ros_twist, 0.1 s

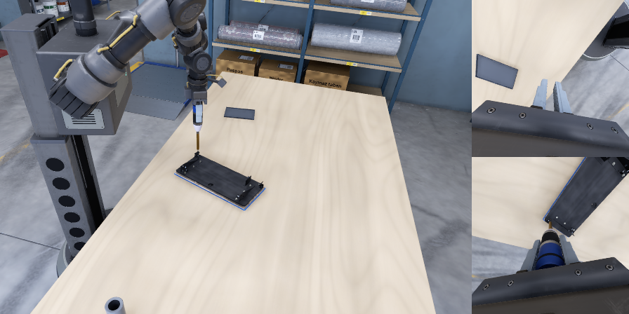R 395 -40 966, 0 0 -100, 17 -99 0, 35. L 402 269 931, 0 -1 -100, -100 0 0, 14. Base. Camera 402 -1123 1575, 11 80 -59, 99 -9 6

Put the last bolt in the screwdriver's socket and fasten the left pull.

right_twist: {linear: {x: 0.001, y: 0.001, z: -0.044}, angular: {x: 0.00, y: 0.00, z: 0.00}}
right_gripper: {position: 0.025}
left_twist: {linear: {x: 0.000, y: 0.000, z: 0.000}, angular: {x: 0.00, y: 0.00, z: 0.00}}
left_gripper: {position: 0.014}
cmd_vel: {linear: {x: 0.000, y: 0.000}, angular: {z: 0.00}}
